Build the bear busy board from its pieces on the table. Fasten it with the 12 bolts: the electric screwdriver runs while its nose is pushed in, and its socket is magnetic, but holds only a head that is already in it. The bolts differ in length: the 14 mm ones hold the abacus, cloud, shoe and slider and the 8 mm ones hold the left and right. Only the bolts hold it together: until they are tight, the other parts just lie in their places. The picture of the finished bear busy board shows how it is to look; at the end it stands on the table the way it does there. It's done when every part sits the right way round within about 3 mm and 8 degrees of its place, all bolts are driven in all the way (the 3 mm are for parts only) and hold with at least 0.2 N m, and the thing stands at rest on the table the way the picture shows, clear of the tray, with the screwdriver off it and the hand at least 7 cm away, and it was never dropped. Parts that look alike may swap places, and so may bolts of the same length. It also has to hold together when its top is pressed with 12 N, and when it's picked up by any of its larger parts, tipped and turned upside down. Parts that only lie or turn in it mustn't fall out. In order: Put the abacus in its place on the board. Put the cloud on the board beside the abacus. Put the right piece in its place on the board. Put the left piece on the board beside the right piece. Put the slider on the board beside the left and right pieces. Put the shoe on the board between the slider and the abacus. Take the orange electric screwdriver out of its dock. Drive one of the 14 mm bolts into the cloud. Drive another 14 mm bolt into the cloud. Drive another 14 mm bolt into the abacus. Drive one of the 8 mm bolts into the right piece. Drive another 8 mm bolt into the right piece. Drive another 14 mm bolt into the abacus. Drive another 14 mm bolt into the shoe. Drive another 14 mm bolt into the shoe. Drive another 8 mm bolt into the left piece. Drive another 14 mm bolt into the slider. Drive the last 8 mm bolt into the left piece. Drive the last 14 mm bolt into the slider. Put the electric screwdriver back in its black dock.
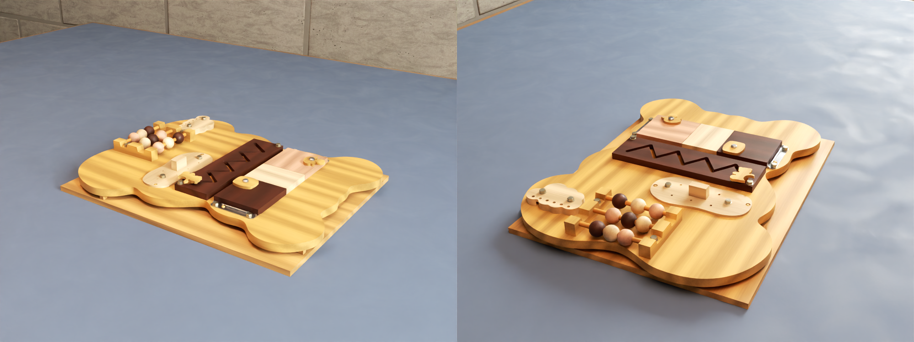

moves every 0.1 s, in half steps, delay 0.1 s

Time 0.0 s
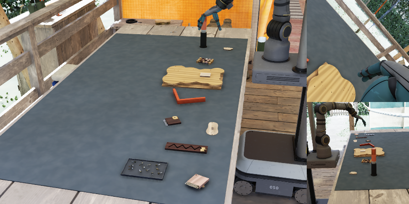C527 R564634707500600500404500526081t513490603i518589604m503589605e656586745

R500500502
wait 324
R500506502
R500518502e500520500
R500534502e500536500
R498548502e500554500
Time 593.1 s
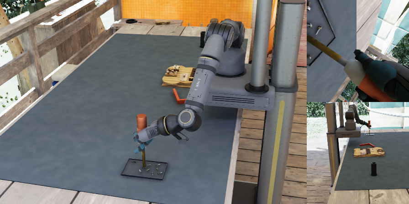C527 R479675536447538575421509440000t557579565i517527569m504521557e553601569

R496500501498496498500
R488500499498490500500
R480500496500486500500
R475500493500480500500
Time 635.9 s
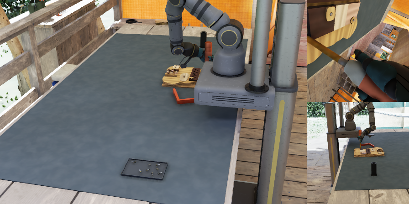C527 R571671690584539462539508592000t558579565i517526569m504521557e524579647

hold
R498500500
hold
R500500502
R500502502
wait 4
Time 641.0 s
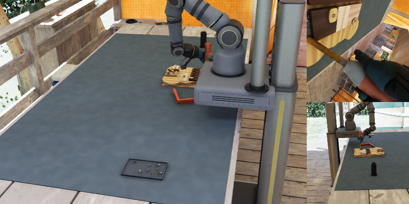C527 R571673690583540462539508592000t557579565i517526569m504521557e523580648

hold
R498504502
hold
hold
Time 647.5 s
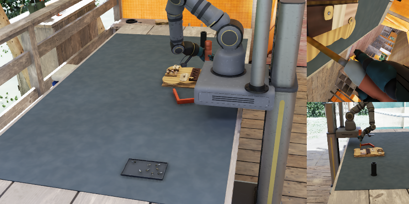C527 R571669691585539464536508593000t558579565i517527569m504521557e524578646

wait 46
R495490497
R486470489500496500500
R473454474497488497500
R456452456493478492500
R439462440490470490500
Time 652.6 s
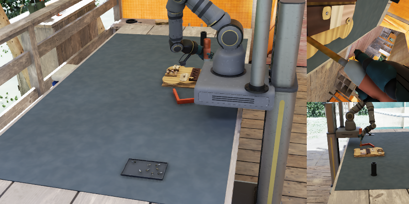C527 R569665689586538466533508594000t558579565i517527569m504521557e527574643

R430470428488466489500
R427474423486464489500
R425478419486462491500
R426482417487460493500
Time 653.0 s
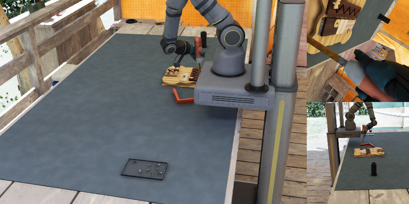C527 R557659677594531483514513598000t558579565i517527569m504521557e531568632

R428486415489458496500
R431488414489458496500
R434488414490456498500
R436490415492456498500
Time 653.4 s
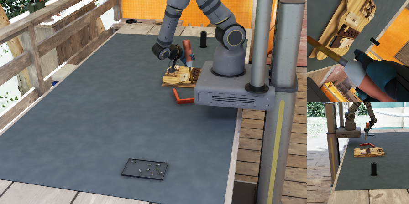C527 R544656663596527506488520597000t558579565i517526569m504521557e535565623

R441492414494456501500
R443494414496456501500
R447496415495456503500
R451498416497456503500
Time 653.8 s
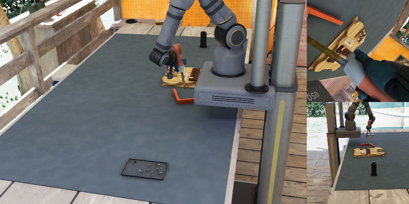C527 R533655648591527532462524589000t558579565i517526569m504521557e538564616

R453500414497456505500
R457500413499456506500
R459500414499456506500
R461498414499456504500
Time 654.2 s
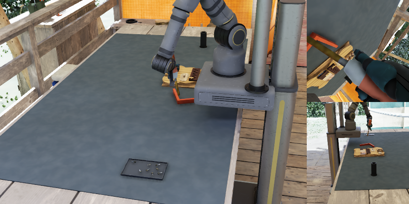C527 R524655633578529556438524574000t558579565i517527569m504521557e540565609

R463500414499456504500
R464502412499456504500
R468504411501456506500
R468504409501456506500
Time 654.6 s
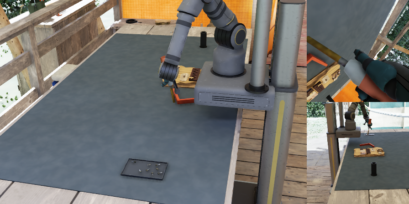C527 R516655617559531575419522554000t558579565i517527569m504521557e541568602

R471506408501454506500
R471506406499454504500
R472508404499454504500
R472508404499454506500
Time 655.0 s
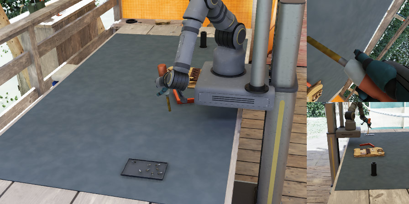C527 R510656601534531589406519530000t558579565i517527569m504521557e543572594

R474512400497454505500
R475514396497454505500
R476514395495454503500
R476514391495454503500
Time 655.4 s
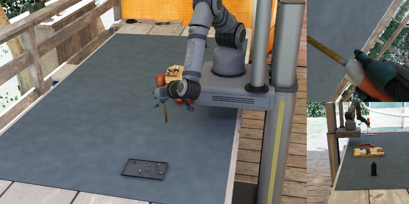C527 R504658582507532594401516502000t558579565i517527569m504521557e545577587

R477516389493456503500
R477518387493456505500
R479522387493456505500
R481524388491456504500
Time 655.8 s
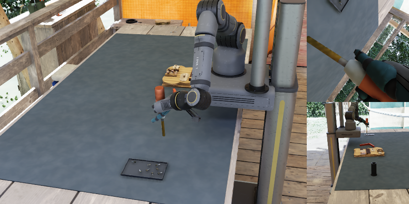C527 R499662562481534592404514475000t558579565i517527569m504521557e547584580

R481526388491456504500
R482528394491460504500
R485532409491466504500
R486530432493474503500e499542484
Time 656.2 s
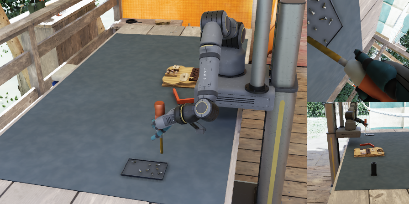C527 R495667541457537582414510450000t558579565i517527569m504521557e550592574

R492518461496484501500
hold
R496500499
R497498503496498499500
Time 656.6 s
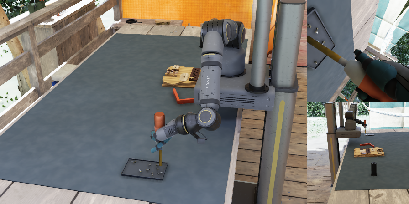C527 R494671531447538576420508441000t558579565i517527569m504521557e550598571

hold
hold
hold
hold
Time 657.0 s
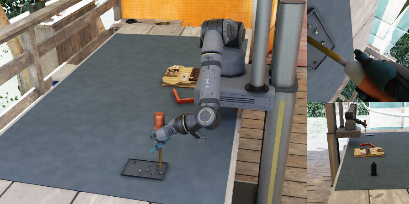C527 R493671531447539575420507440000t558579565i517527569m504521557e550597572

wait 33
R494500507498500498500
R477502522
R459506538
R449508546
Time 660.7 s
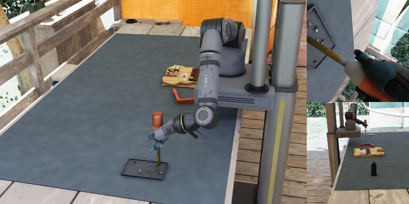C527 R491671533447539575421508440000t558579565i517526569m504521557e549597572

R454510541
R472510527
R487512514
R497512505
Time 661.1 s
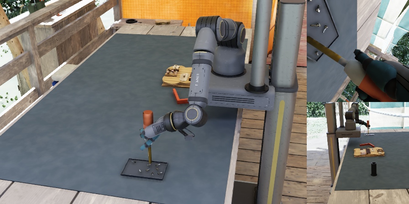C527 R484674540447539575420508440000t558579565i517526569m504521557e546595574

R500508502
R500506500
hold
R498502500498498498500
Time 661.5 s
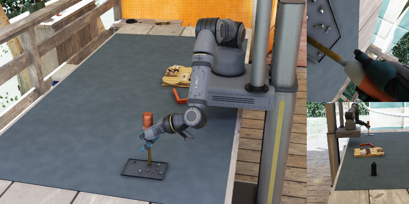C527 R484675540447540575420508440000t558579565i517526569m504521557e545597574

R494502499498496498500
R489502496500492500500
R485500495500490500500
R479500491500486500500
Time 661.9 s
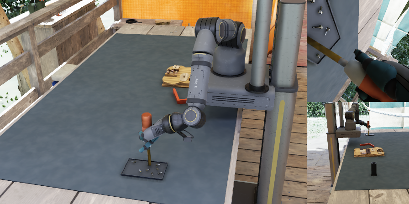C527 R483676539445540573422508437000t558579565i517526569m504521556e545596574

R473500492500484500500
R472500490500484500500
R472500490500484502500
R470500487500482502500
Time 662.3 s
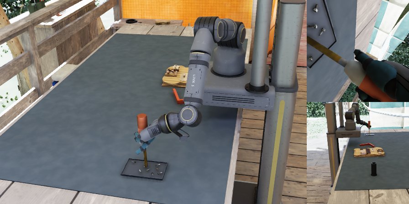C527 R478676537439540568429509430000t558579565i517526569m504521556e544596575

R470500487500482502500
R470500487500482500500
R470500489500482500500
R470500489500482502500
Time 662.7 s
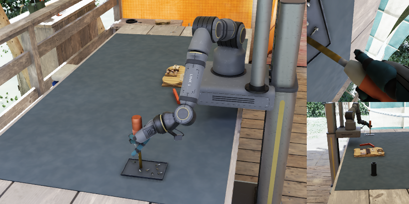C527 R473676534432540561437509423000t558579565i517526569m504521557e543596576

R472500488500482502500
R472500486500482502500
R472500486500482502500
R472500486500482502500
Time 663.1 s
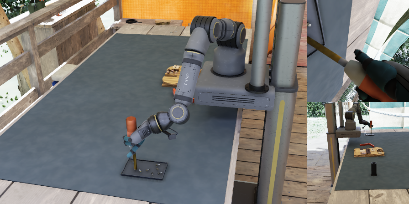C527 R467676531425540553446508416000t558579565i517526569m504521557e541596576

R472500488498482500500
R472500488498482500500
R472500488500482502500
R474500488500484502500
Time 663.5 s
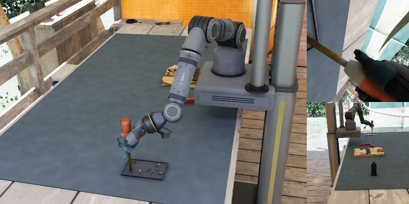C527 R462676528420541544456508411000t558579565i517526569m504521557e540596577

R477500491500486502500
R481500494500488502500
R485500495500490502500
R489500496
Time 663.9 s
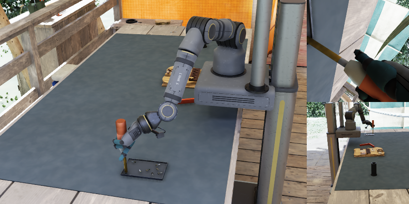C527 R458676526416540537463508407000t558579565i517526569m504521557e538597578

R490500498
R490500498
R492498498
R496496499
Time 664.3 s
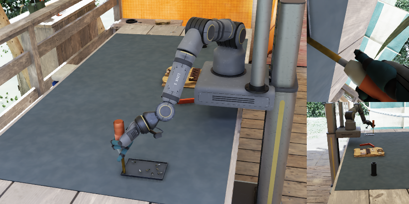C527 R457676525416541535465508407000t558579565i517526569m504521557e537597578

hold
R498496502
hold
hold
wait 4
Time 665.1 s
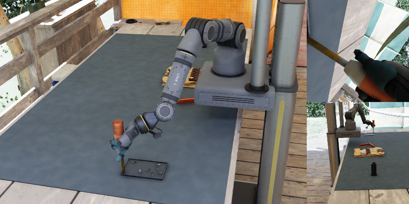C527 R457675524415540535465508407000t558579565i517526569m504521557e537598578

hold
hold
hold
hold
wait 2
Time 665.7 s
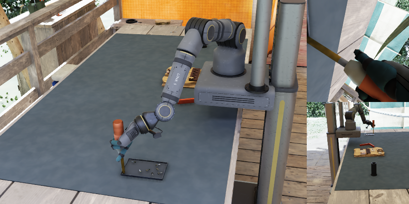C527 R456675524415540535465508407000t558579565i517526569m504521557e537598578

hold
hold
hold
hold
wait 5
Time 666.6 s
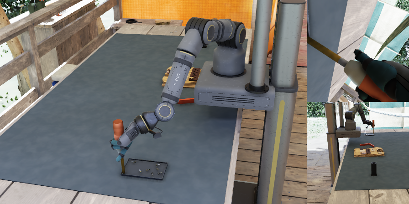C527 R456675524415540535465508407000t558579565i517526569m504521557e537598578

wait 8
R502494502
R503490505
R505482507498502500500
R504476511497506497500
R504470517491514492500
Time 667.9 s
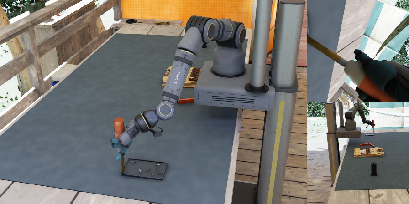C527 R457674525416540536464508407000t558579565i517526569m504521557e538596579

R502464527486524489500
R503460533483530486500
R502456537481534484500
R506458538481536484500
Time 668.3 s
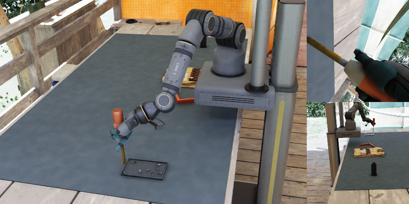C527 R458668530424549543452503413000t558579565i517526569m504521557e538591581

R506460538481538484500
R510470539481540484500
R510480537481540484500
R514492538481540484500
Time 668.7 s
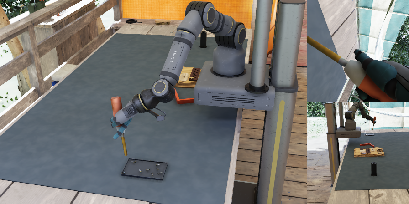C527 R460662537441561553433498426000t558579565i517526569m504521557e538585585

R515496536481540484500
R517500534481540484500
R518500532481538486500
R520502529481538486500
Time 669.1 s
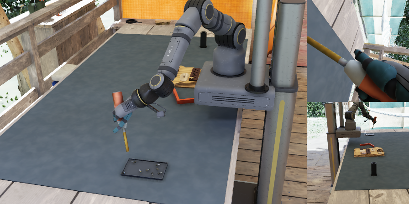C527 R463662543461572557416498445000t558579565i517526569m504521557e537583587

R522504529483540486500
R523506527483540486500
R526508524483540486500
R526508522482540488500
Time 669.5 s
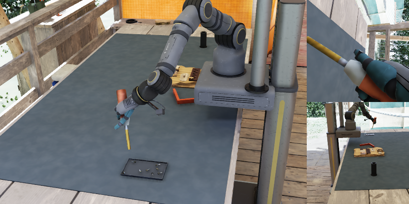C527 R468664548481581555406500467000t558579565i517526569m504521557e536582589

R526508522482540488500
R527510518482540488500
R527510516482540488500
R528510514482540490500
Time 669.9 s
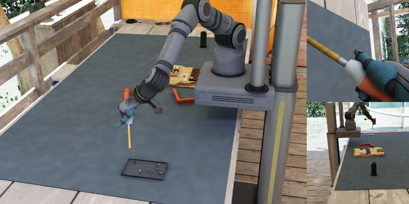C527 R474666551500588548400505492000t558579565i517526569m504521557e535582590

R530510513482540490500
R531512507482540490500
R530512504482540490500
R528514502481540492500
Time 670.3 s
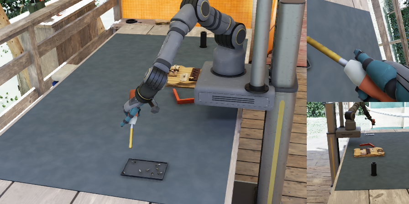C527 R480669552517592536402512516000t558579565i517526569m504521557e534582591

R527514500481542492500
R529514496481542492500
R528514494481540494500
R528514492481540494500e490504508
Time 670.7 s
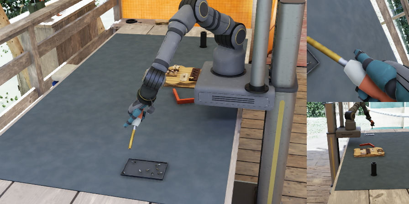C527 R485672551528594519410519539000t558579565i517526569m504521557e533583591

R527516489479540493500
R525518487479540493500
R524518483481540494500
R522518482480540496500
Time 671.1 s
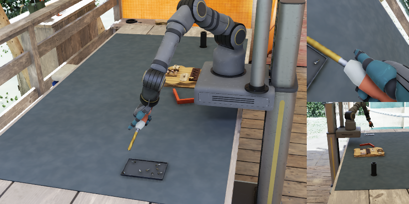C527 R490676548534594499423528557000t558579565i517526569m504521557e532583593

R521520480480540496500
R517524477478540495500
R516528473478540495500
R515534470478540497500
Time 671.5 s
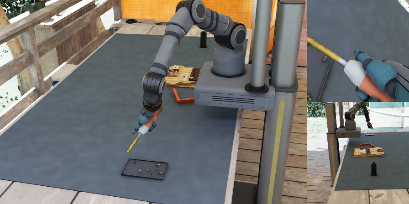C527 R494681543534592479440538571000t558579565i517526569m504521557e531584593

R515542470478538497500
R513548470478538497500
R511552468478538497500
R507548467478540497500
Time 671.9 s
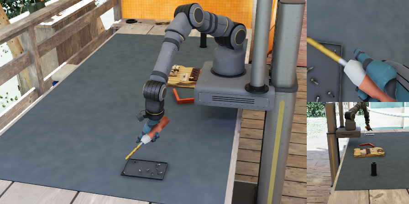C527 R496689536528587459460549577000t558579565i517526569m504521557e529588591

R505542466478538497500
R503526476482530498500
hold
R500500500
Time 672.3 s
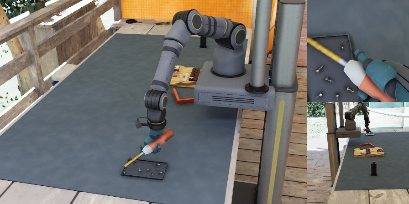C527 R497696530519581444477559577000t558579565i517526569m504521557e528593590

hold
R500498502
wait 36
R500498502502500500500
R502510498
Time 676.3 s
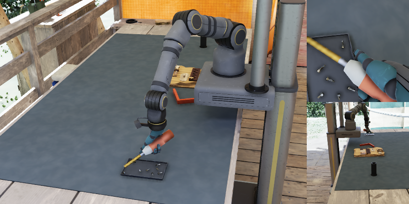C527 R497696529518580443478560577000t558579565i517526569m504521557e527593590

R508522493502500498500
R508524493
R503518497
hold
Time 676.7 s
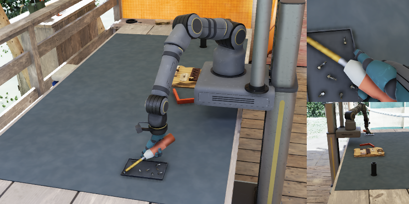C527 R498700528519581444478559578000t558579565i517526569m504521557e527596588

hold
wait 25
R496498501
R494498501
R494498501
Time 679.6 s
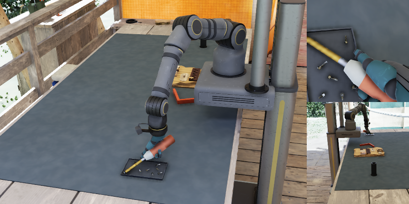C527 R498701528518581444478559578000t558579565i517526569m504521557e527597587

R496496501
R496496499
R498498502504500501500
R497500503509496504500
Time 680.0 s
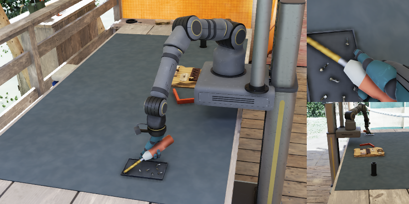C527 R497701528518581444478559578000t558579565i517526569m504521557e527598587

R497500505517494508500
R497500505522490511500
R496502507524490511500
R496502507524488513500
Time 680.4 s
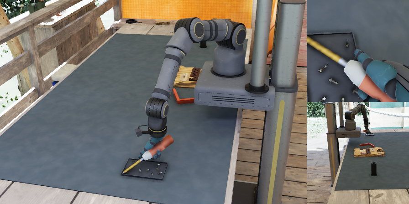C527 R496701529517586451473552581000t558579565i517526569m504521557e529599584

R496502507524488513500
R496502507526488514500
R496500507526490512500
R496500507526488512500
